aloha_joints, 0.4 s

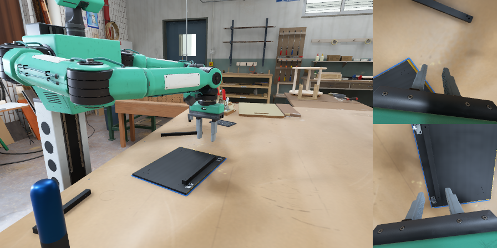R joints 84 11 -87 76 -97 91 -19, 641 24 127, 0 -1 -100, -100 10 0, 44. L joints 77 56 -81 119 83 -92 18, 498 252 133, 0 0 -100, 71 71 0, 32. Torso joints 579. Base. Camera 913 -687 391, -43 86 -28, 90 44 0
[1.352, 0.974, -1.408, 2.082, 1.449, -1.613, 0.311, 0.29, 1.460, 0.188, -1.512, 1.335, -1.692, 1.583, -0.331, 0.40, 0.579, 0.000, 0.000, 0.000]

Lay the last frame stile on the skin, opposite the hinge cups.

[1.344, 0.997, -1.411, 2.092, 1.446, -1.603, 0.176, 0.32, 1.460, 0.188, -1.512, 1.335, -1.692, 1.583, -0.331, 0.40, 0.579, 0.000, 0.000, 0.000]
